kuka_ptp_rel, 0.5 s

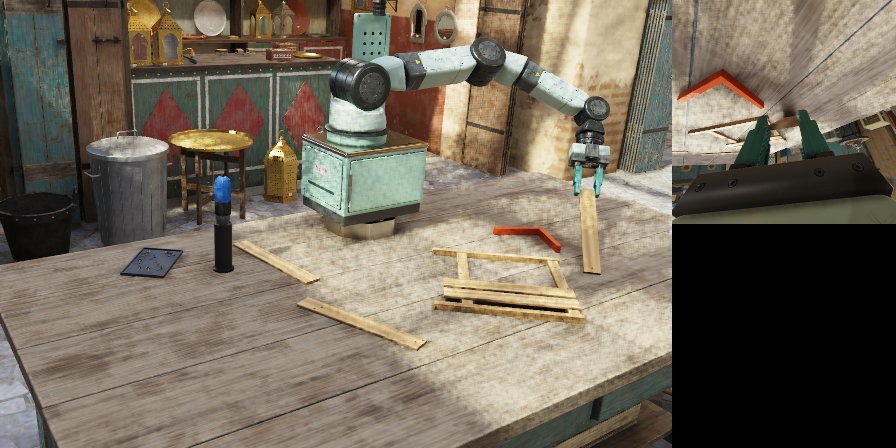R joints -86 79 -47 54 14 70 105, 337 473 131, 42 -42 -81, 71 71 0, 39. Camera 1391 -1048 645, -77 54 -35, 56 83 4

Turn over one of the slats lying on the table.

PTP_REL {A1 10.10, A2 -2.13, A3 17.25, A4 5.68, A5 14.65, A6 -16.79, A7 -12.27}
GRIP(32.9)
